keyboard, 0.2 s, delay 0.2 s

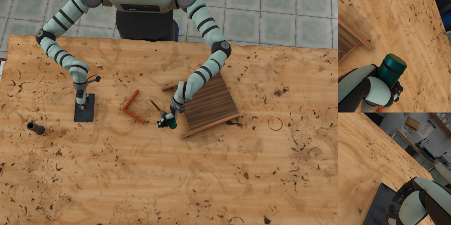R -398 1420 407, 5 100 -8, -25 -6 -97, 2, tips 15 29 91, 15 50 92, 6 37 62. L -36 1296 281, -86 22 -46, -37 -89 26, 0, tips 15 -43 99, 20 -45 105, 4 -35 100. Base. Camera 1466, 1 97 25, 100 -1 0

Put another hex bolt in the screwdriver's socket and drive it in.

R> a3 f2 s1 i1 L> d19 r4 s4 k4 e7
